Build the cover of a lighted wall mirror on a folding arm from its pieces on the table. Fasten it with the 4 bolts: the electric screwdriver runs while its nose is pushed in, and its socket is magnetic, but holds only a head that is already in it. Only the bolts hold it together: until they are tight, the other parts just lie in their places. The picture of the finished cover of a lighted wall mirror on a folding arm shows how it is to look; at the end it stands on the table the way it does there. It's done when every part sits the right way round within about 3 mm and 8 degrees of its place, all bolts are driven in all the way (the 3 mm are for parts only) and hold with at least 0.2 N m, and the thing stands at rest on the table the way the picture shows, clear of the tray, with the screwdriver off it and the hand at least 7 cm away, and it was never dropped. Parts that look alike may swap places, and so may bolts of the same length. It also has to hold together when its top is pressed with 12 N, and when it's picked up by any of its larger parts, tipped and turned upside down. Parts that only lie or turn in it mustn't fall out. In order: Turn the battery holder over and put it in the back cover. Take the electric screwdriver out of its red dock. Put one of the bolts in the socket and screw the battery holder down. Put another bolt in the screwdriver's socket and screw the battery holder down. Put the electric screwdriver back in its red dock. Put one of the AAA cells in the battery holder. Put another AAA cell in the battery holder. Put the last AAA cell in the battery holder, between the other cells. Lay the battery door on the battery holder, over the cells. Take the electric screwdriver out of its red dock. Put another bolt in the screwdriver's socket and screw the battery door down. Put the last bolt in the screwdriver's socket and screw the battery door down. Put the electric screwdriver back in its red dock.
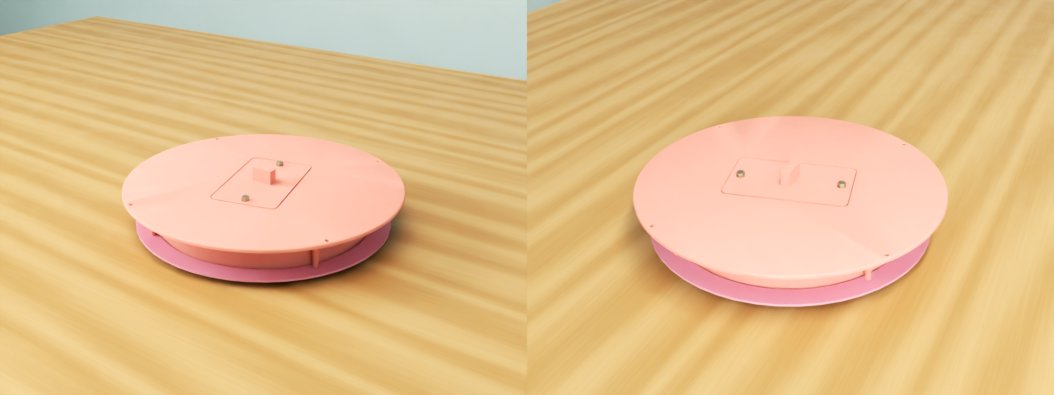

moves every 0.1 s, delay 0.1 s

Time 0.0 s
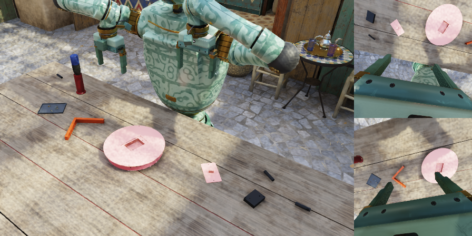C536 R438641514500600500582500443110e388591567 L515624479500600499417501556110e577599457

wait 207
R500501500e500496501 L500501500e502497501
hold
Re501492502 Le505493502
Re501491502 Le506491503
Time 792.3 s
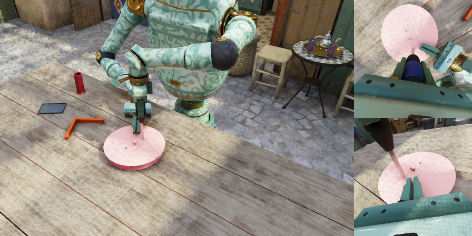C536 R459700489501536407400499499006e413667594 L467669482500600499484501599036e532597457

L501504500
hold
hold
L500504500
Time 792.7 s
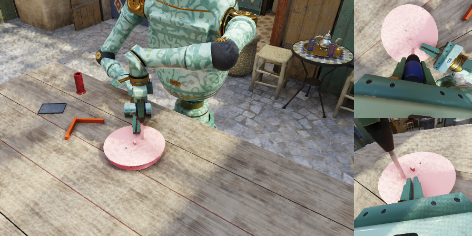C536 R459700489501536407400499499006e413667594 L467669482499600499484501599036e533598457

hold
hold
hold
L501504500
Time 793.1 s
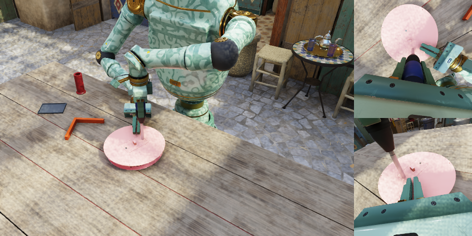C536 R459700489501537407400499499006e413667594 L467669482500600499484501599036e532598457

hold
hold
hold
L500504500
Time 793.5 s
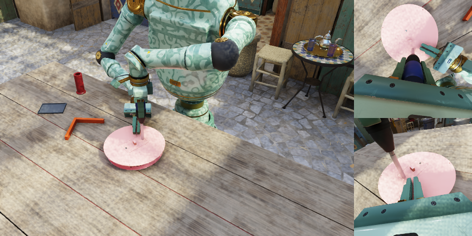C536 R459700489501537407400499499006e413667594 L467669482499600499483501599036e533598457

hold
hold
hold
hold
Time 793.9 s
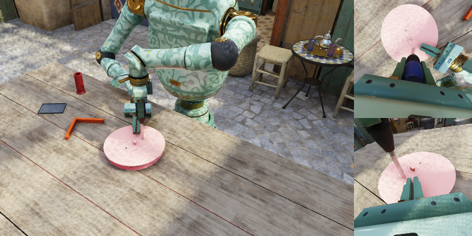C536 R459700489501537407400499499006e413667594 L467669482500600499484501599036e532598457

hold
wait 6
Le497491502
hold
hold
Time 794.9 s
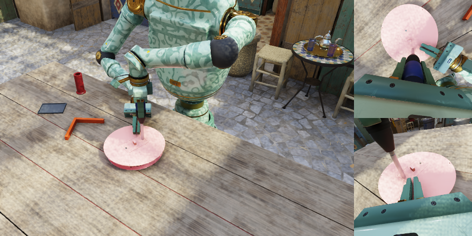C536 R459700489501537407400499499006e413667594 L467669482500600499484501599036e532595457

hold
hold
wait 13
R500502500
L501500500
